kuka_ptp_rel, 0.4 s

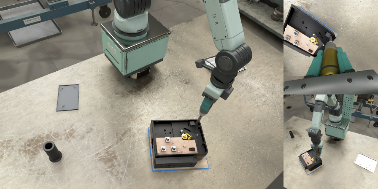R joints 1 33 4 106 -2 41 -10, 471 -6 220, 0 2 -100, -25 97 1, 33. Camera 662 -489 829, -46 40 -80, 57 82 8

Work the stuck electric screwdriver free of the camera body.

GRIP(23.4)
